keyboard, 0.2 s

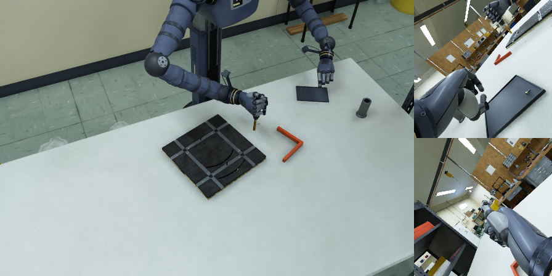R 257 1118 1138, 99 -13 6, 4 -18 -98, 0, tips 54 100 78, 22 35 62, 5 30 59, -12 27 54, -27 39 71. L 525 1315 1403, -1 83 -56, 28 54 79, 0, tips 17 -36 106, 18 -58 108, 7 -43 75, -10 -40 66, -21 -39 59. Base. Camera 1369, 0 77 64, 100 0 0

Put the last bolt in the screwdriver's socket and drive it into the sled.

R> d20 r7 w41 q7 L> a7 f3 w7 k3 q7 j1
